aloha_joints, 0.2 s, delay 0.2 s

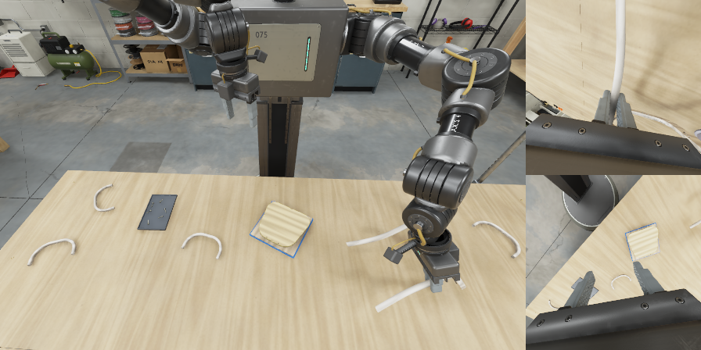R joints 126 21 -96 131 -68 29 -123, 370 -107 347, -1 6 -100, 54 84 5, 69. L joints 96 22 -122 65 -65 -11 -132, 704 356 133, 32 34 -88, -94 2 -34, 13. Torso joints 730. Base. Camera 910 -15 713, -67 -5 -74, -5 100 -2
[1.676, 0.381, -2.132, 1.132, -1.142, -0.186, -2.311, 0.11, 2.206, 0.370, -1.679, 2.284, -1.187, 0.504, -2.148, 0.63, 0.730, 0.000, 0.000, 0.000]

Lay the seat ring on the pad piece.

[1.749, 0.658, -1.945, 1.681, -1.107, -0.410, -1.801, 0.00, 2.140, 0.359, -1.671, 2.245, -1.127, 0.422, -1.363, 0.30, 0.730, 0.000, 0.000, 0.000]
